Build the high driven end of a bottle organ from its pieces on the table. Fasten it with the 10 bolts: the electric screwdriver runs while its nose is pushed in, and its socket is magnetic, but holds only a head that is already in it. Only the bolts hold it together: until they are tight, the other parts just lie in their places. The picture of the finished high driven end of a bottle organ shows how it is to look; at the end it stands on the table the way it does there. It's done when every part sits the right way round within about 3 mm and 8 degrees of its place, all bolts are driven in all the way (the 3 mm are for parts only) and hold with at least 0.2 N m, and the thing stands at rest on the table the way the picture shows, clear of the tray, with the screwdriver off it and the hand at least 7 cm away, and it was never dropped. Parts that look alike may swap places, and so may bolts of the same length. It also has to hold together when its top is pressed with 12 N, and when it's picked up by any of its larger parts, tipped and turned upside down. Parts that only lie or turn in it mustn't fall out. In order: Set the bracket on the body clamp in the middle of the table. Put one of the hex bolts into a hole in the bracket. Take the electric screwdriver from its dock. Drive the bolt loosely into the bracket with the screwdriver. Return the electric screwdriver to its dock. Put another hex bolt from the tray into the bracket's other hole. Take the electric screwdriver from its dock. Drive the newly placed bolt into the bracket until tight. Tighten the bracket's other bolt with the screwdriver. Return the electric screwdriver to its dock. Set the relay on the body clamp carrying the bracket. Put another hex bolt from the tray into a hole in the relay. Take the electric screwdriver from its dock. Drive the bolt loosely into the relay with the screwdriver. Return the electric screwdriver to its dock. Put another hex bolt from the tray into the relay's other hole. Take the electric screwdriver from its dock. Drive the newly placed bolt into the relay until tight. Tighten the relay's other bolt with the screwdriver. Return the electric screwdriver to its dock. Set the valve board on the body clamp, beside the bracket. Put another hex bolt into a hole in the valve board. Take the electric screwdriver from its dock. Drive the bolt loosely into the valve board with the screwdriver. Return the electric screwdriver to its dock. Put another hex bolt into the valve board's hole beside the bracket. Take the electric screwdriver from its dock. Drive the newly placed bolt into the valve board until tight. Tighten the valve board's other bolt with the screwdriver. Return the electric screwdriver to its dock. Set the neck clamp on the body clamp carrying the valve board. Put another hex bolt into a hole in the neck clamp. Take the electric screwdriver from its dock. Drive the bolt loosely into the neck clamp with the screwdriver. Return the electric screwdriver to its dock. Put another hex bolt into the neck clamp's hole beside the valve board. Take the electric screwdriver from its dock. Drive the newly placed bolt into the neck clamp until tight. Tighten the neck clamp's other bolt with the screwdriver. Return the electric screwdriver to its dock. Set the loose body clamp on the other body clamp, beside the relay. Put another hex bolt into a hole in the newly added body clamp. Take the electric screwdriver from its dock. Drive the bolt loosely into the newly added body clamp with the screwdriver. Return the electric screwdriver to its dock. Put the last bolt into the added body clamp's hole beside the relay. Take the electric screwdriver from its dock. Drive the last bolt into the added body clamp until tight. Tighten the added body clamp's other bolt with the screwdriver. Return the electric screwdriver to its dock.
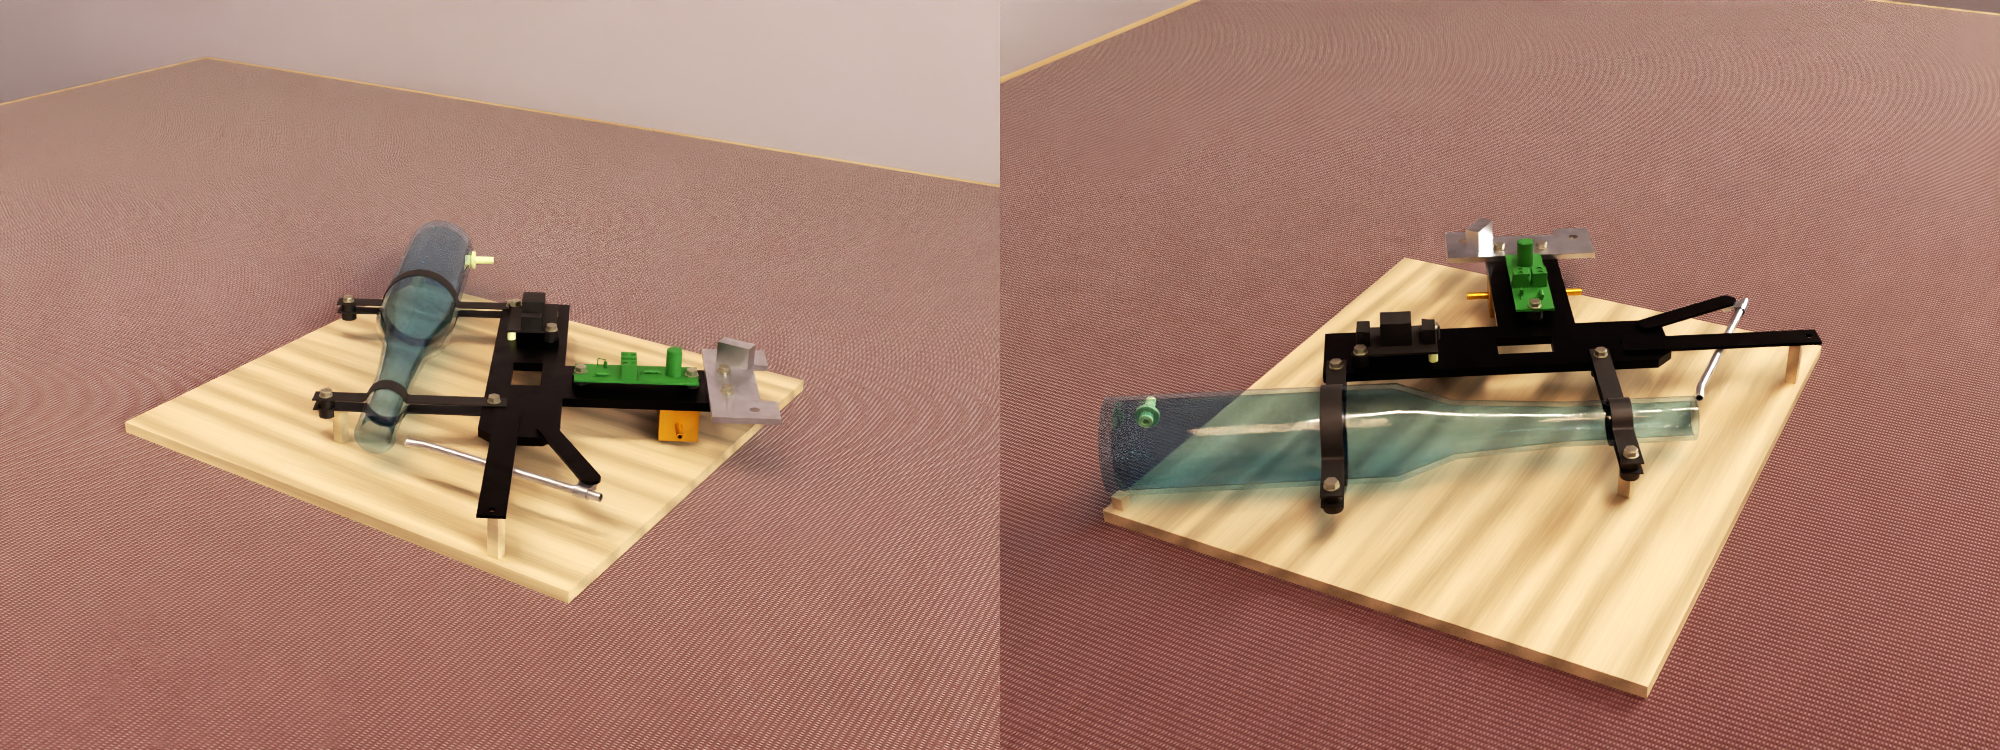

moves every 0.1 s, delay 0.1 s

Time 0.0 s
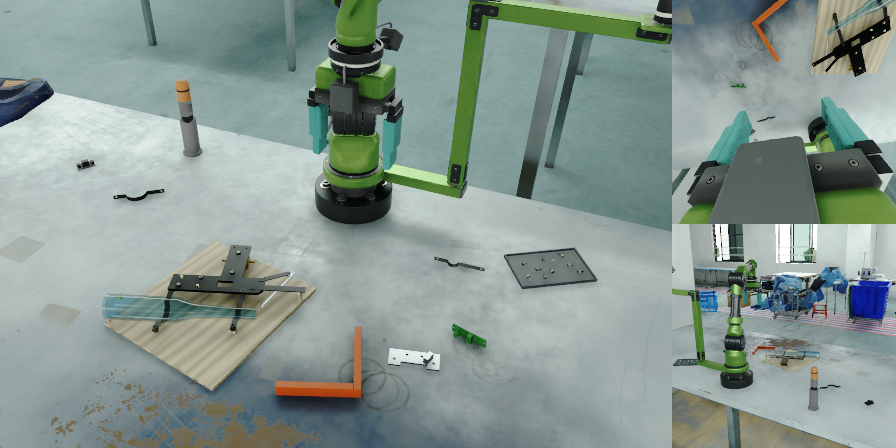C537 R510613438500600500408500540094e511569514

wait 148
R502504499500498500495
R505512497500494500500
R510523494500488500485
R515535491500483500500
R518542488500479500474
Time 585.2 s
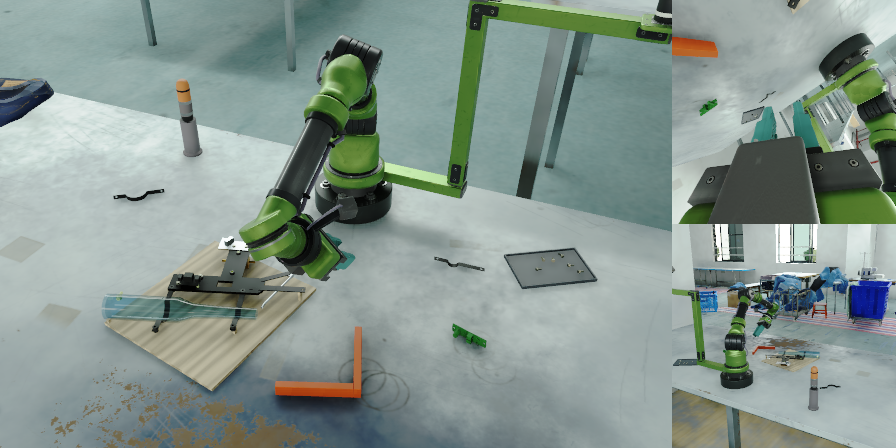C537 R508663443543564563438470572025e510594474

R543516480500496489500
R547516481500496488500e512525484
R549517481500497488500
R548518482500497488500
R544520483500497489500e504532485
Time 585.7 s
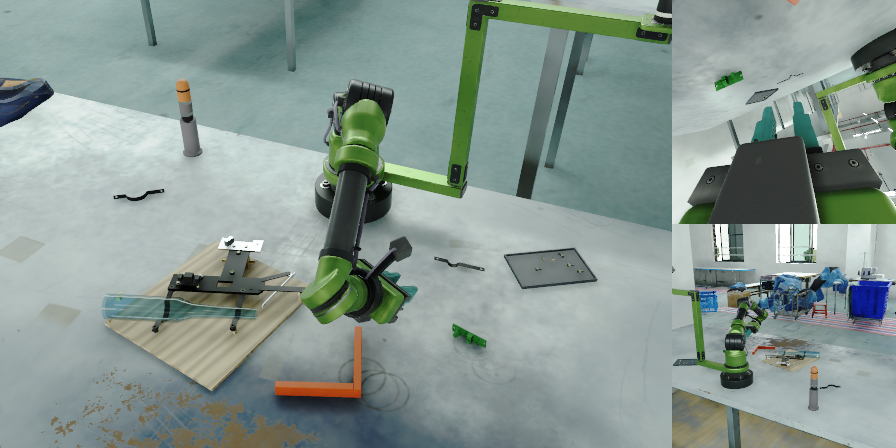C537 R533672433551554568428484567025e515608465

R540522485500497489500
R536522487499498490500
R532521490499499492500e504532491
R525518493499499494500
R516513495499500496500
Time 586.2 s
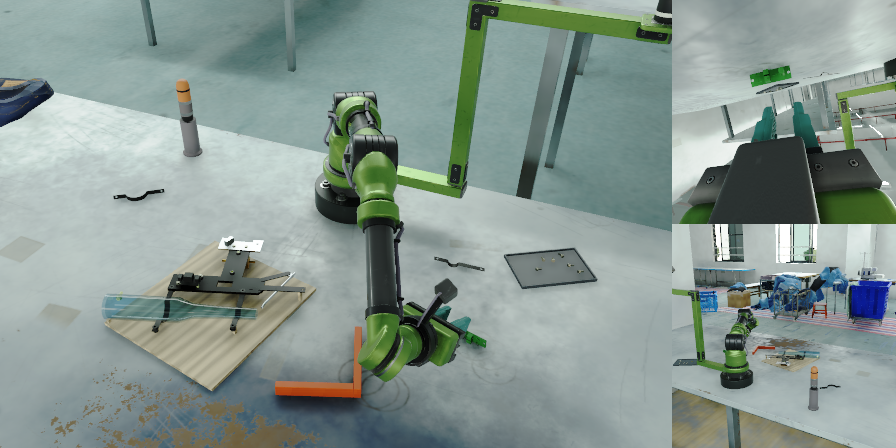C537 R552682427555544570423496563025e518626458

R509508497500500497500
hold
hold
hold
hold
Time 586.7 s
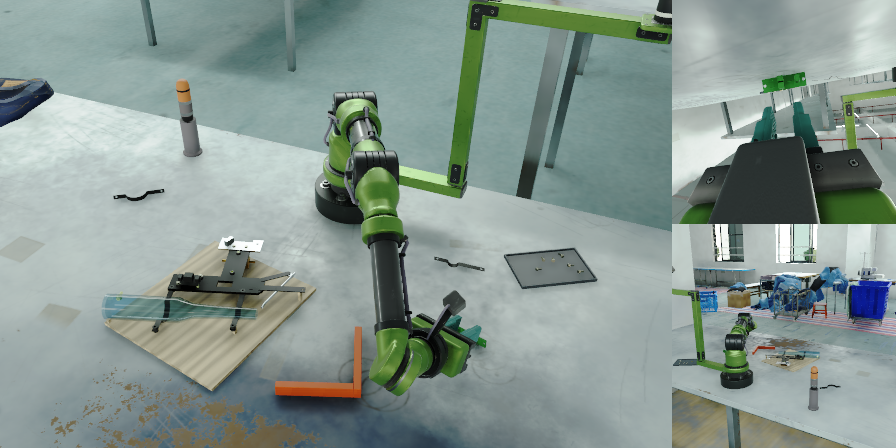C537 R556686426557542571422500563025e518632457

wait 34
R500501500500500500495
R502506501
R504511503500499500494
R505512506500498501504
R505509507
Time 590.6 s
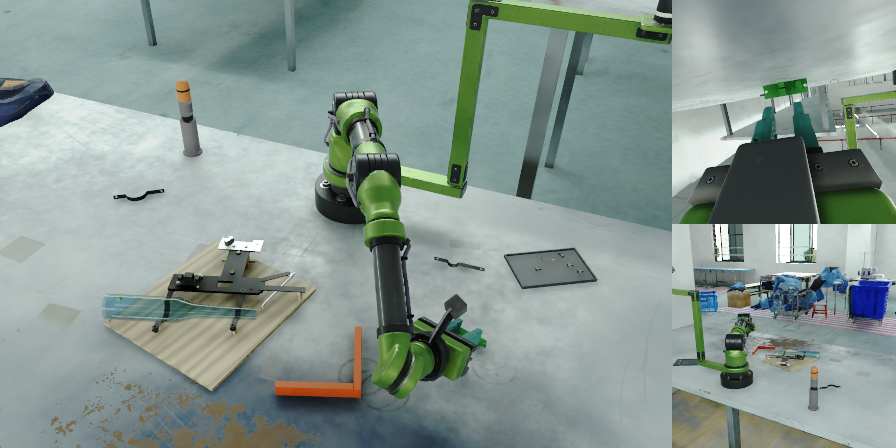C537 R557689427556542571422500562022e519633457

R505506508
R505504508
R503502505
hold
hold
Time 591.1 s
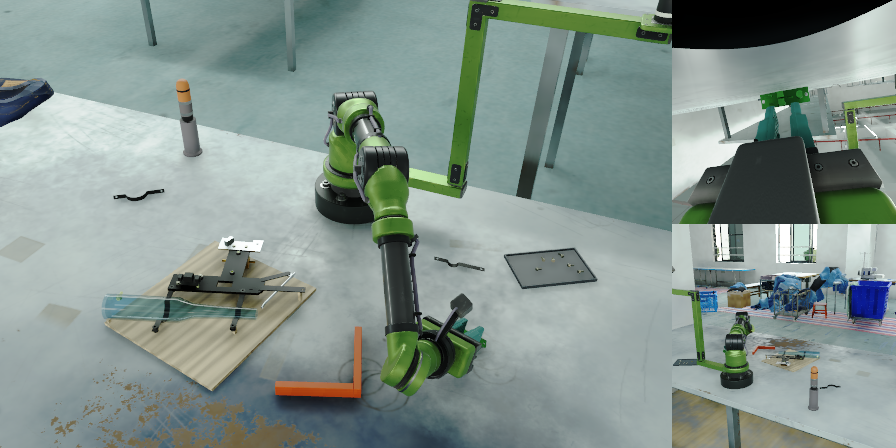C537 R560691430556542572421500562019e522631458

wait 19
R501501501500500499500
R502502501500500499481
hold
R501500500
hold
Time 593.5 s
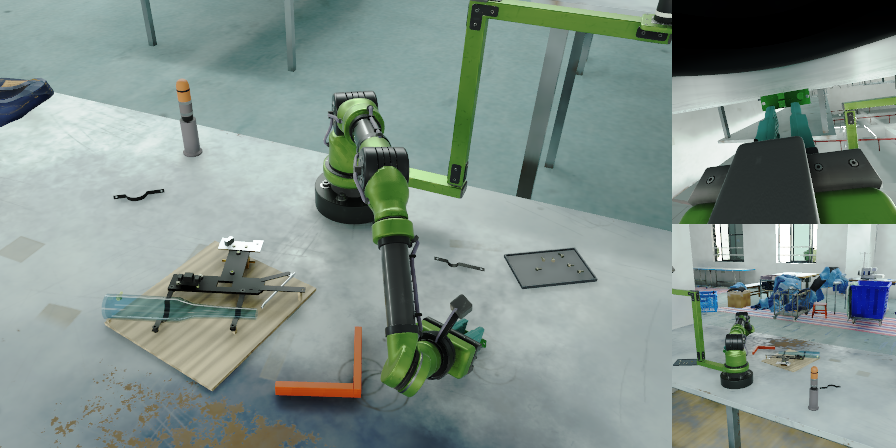C537 R560692431556542572421500562019e522631458

hold
hold
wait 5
Re493501499
hold
hold
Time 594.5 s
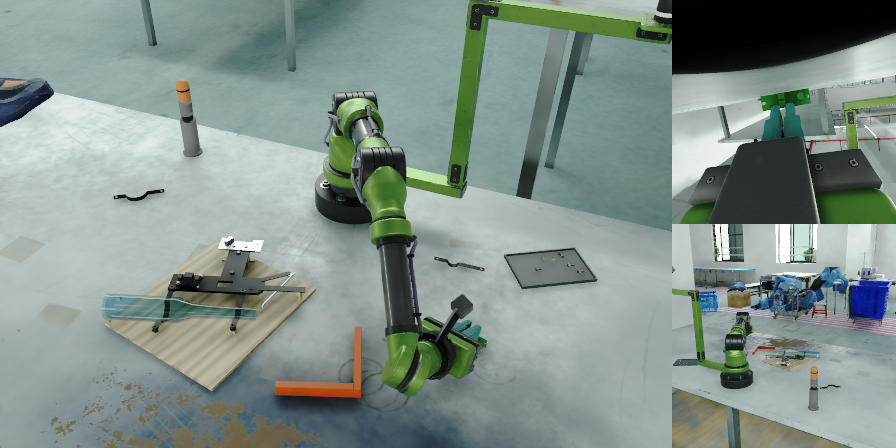C537 R560692431556542572421500561007e521631458

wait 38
R500496500
R500487500
R494481502499500503500
R483480508498501509500
R471482514497502516500
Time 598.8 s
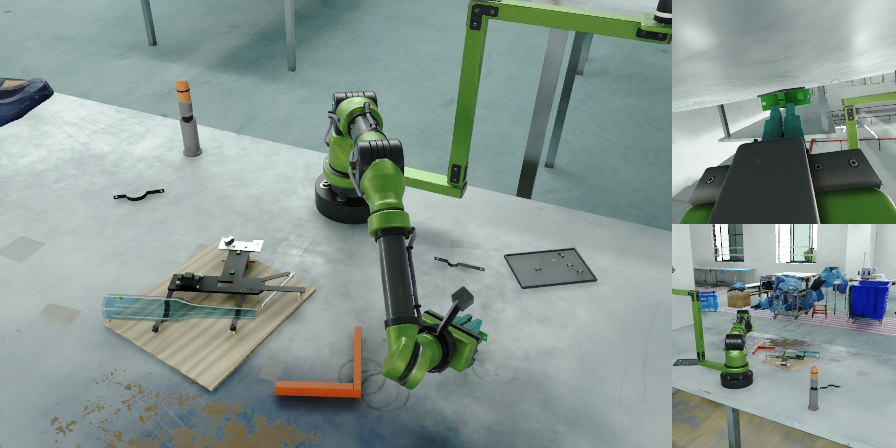C537 R559687431555543571421499562007e520626458

R461483518496503522500
R455485521495503525500
R453489521494504526500
R453493521493505527500
R452496520492506528500
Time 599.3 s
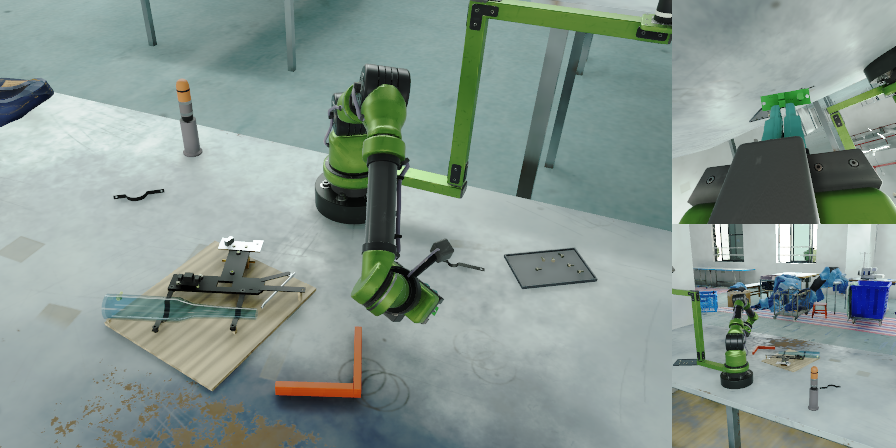C537 R539679440539568563430477568007e522600470

R450497520492507527500
R448498520491507527500
R446499521490508527500e510476530
R446500521489508526500
R447502521488509525500
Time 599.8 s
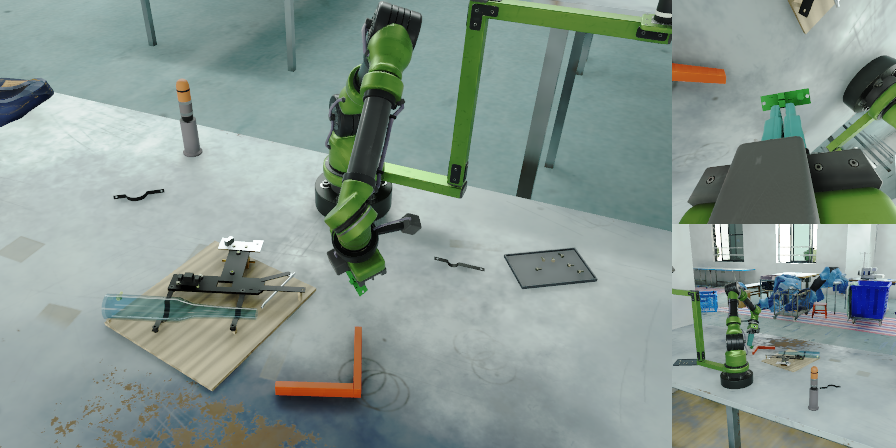C537 R512677450507589546456461581007e526584487

R448502520487509525500
R449503520486509525500e497484527
R449505520485509524500e490486524
R448508520484508523500e490489518
R449511520484508522500e495495510
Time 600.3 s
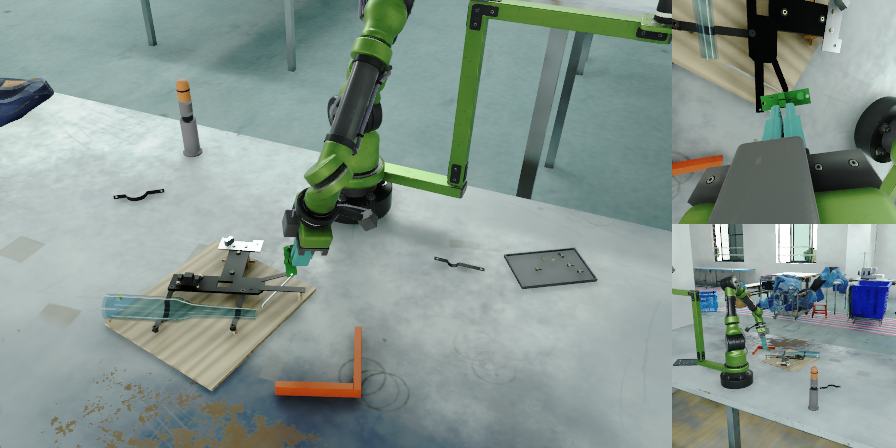C537 R484679461473593524487471595007e525575501

R455512517485507519500
R463512512487506516500e505505492
R471510508490504512500
R481508505493503509500
R489504503495502506500e509507491
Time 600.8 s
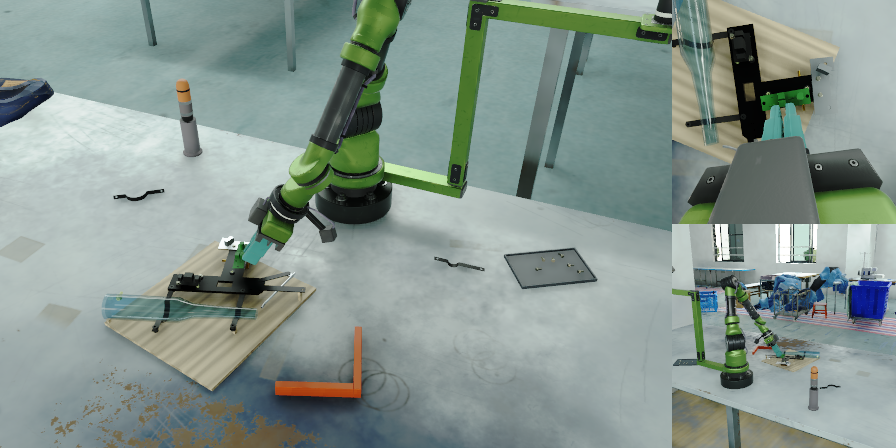C537 R462685469447584507504495600007e525575500

hold
hold
R500500500
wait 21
R500501500
R502505501
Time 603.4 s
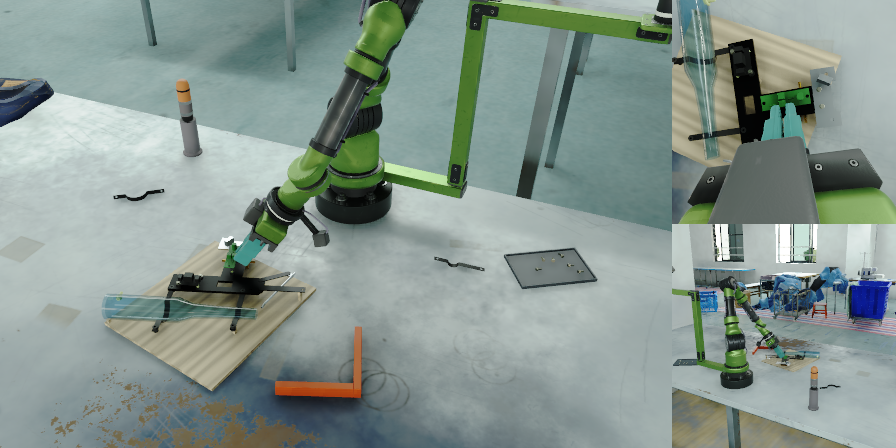C537 R459686469443582504506500600007e527577498

R503509502
R502507501
hold
hold
hold
hold
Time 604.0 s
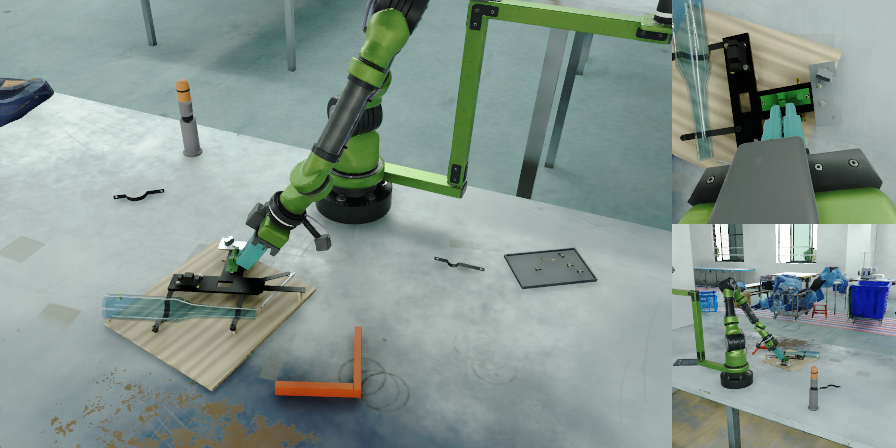C537 R460689470443582504506500600007e529579496

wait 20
R500502500
R500503500
hold
R500502500
hold
R500501500500500499514
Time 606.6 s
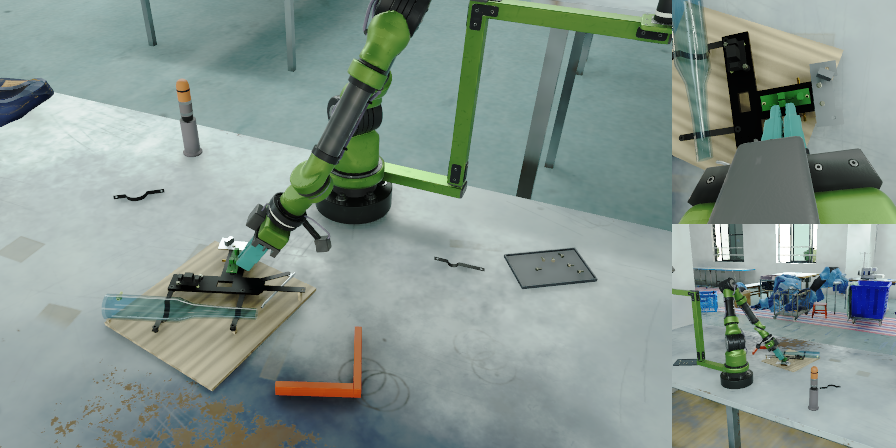C537 R460690470442582504506500600007e529579495

R500501500500500499507
hold
hold
hold
hold
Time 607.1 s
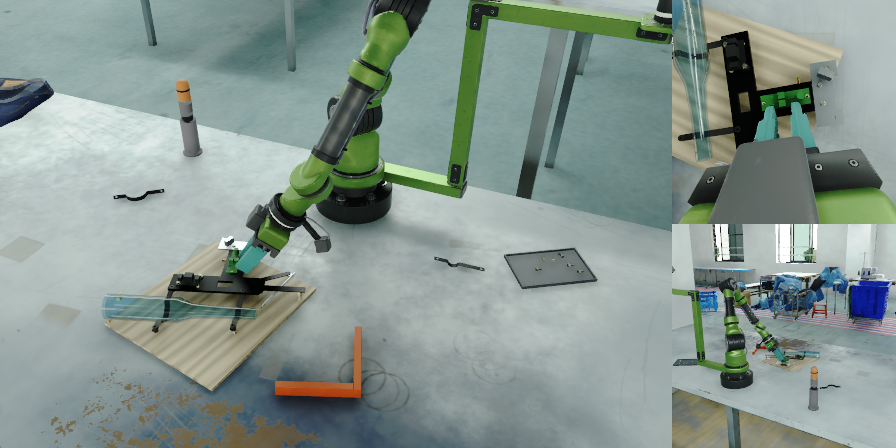C537 R460690470443582504506500600015e529579495

hold
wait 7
Re512505497
hold
R500499500
hold
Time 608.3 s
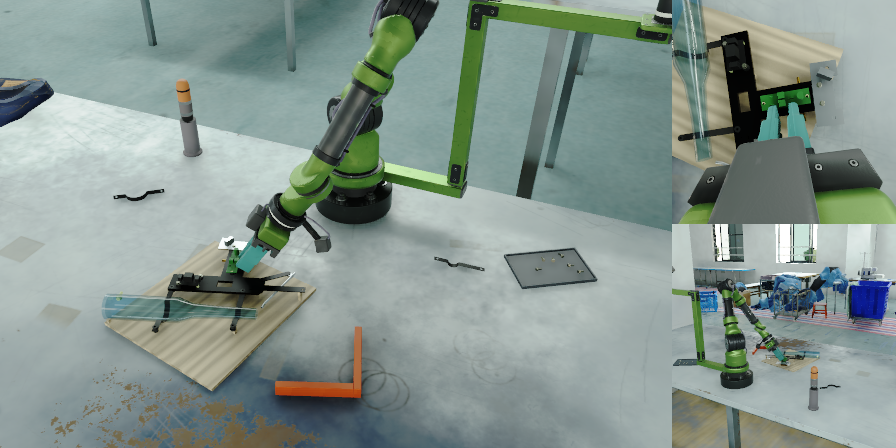C537 R460690470443582504506500600014e532581494

hold
hold
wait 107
R501497500
R502490500
R504484499500500499500e489485521
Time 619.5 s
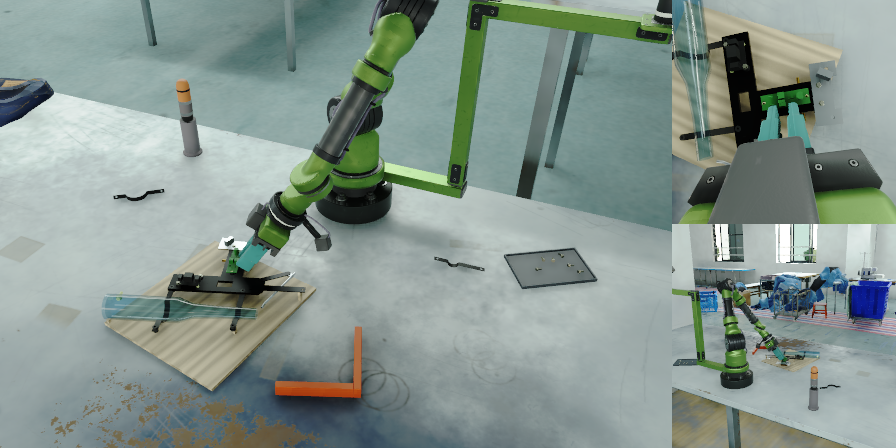C537 R460689470443582504506500600014e532580495

R507483496e484483525
R514485489500499498500e484486522
R526490480501497497500e486491516
R536493473502496496500e487494509
R541494471501496495500
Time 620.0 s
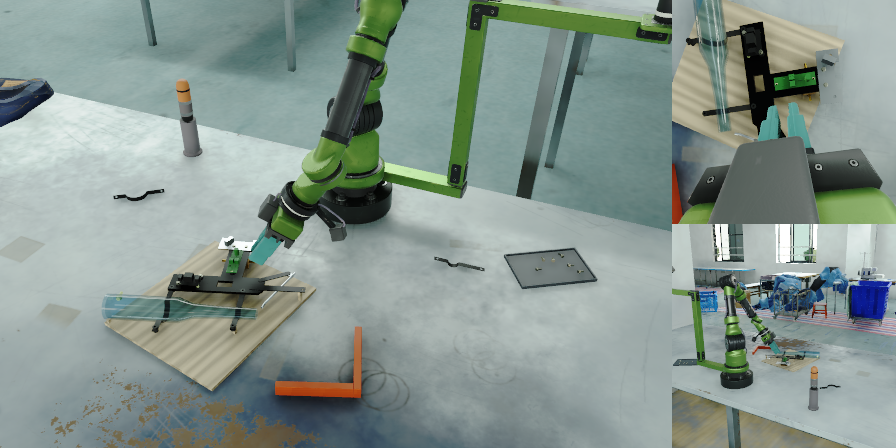C537 R469681464446584503503499600014e524573505

R543496471501496495500
R545498473501496495500e503503495
R545499476501496495500
R545498479501497495500
R547499482501496495503e506503495
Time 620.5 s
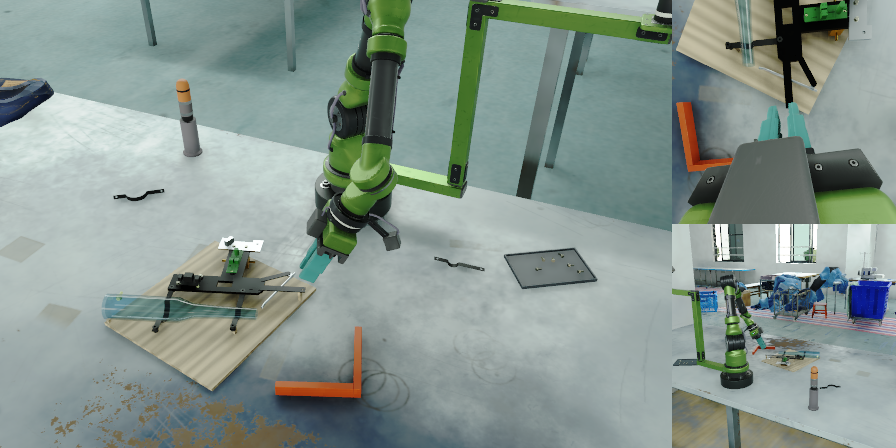C537 R490679451453588501497497600014e524573505

R548499486501496495500e502502496
R549500489500496495500
R550501492500496495500e506503496
R551502496501496495503
R551503500501496495496e505504495
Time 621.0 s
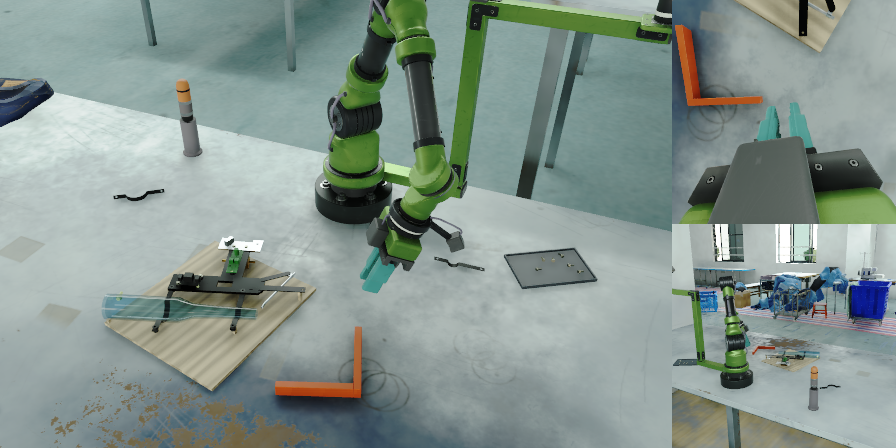C537 R520679444461592499488496599017e528575502

R553504502500496496500e504504494
R552504503500497496500
R551505506500497495505e508505494
R549504510500496495514
R548503513500496496500e505504495
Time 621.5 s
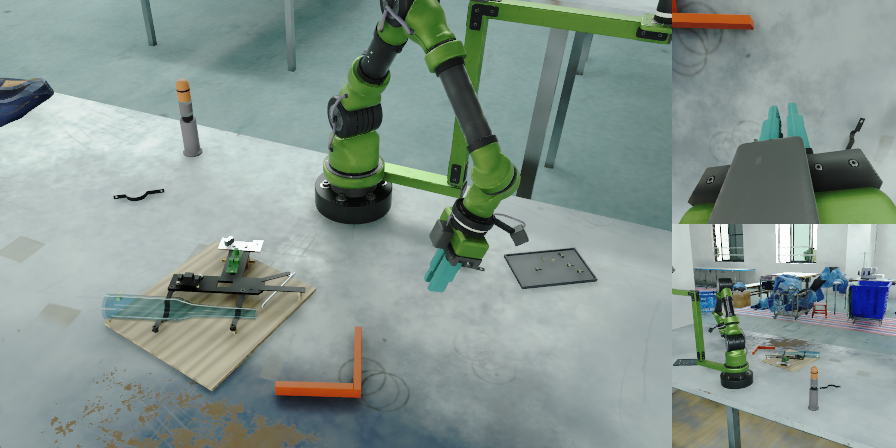C537 R547681447469595498482496598012e532578499

R549505516500496496500e505506492
R548506517500496495500
R548506519500496496503e510508493
R547506523500496496488e509508492
R543506527500497496500e507508492
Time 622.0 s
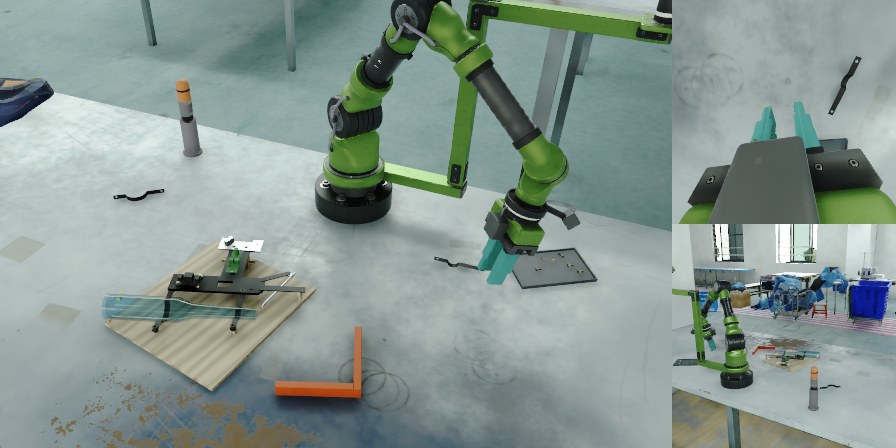C537 R573684457475597496474498597027e536581496

R540505530500497496500e508507494
R539505529500497496500e507509492
R535506527500497496500e508510490
R527509521500497497500
R518511514500498498500e508510492
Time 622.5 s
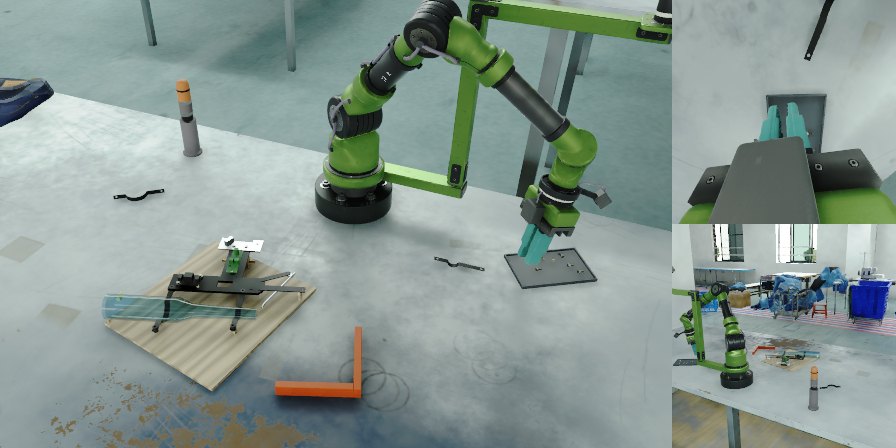C537 R593687472482598495469500595012e541586492

R509512507
R503511503e501507492
hold
hold
R500500499
